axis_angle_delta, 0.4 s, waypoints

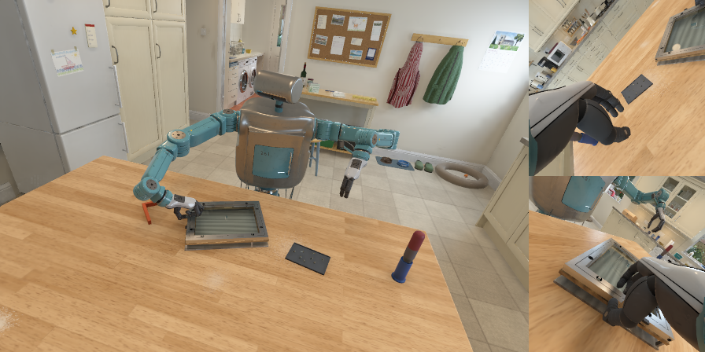R 558 -327 798, -17 20 -96, -14 96 23, 14, tips 17 26 106, 17 68 108, 6 43 74. L 522 270 958, 0 0 -100, -91 42 0, 30, tips 15 -24 124, 24 -70 125, 7 -69 125. Base. Camera 1429 -112 1501, -87 5 -48, 1 99 10

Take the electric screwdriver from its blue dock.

right position: 0.0 0.0 0.5; gripper: 1.8; thumb: -0.1 -0.5 0.0; index: -0.1 0.4 0.0; middle: 0.0 0.0 0.0
left position: 0.0 0.0 0.0; gripper: 3.1; thumb: 0.0 0.1 0.0; index: 0.0 0.0 0.1; middle: 0.0 0.0 0.0
base: 0.0 0.0 0.0
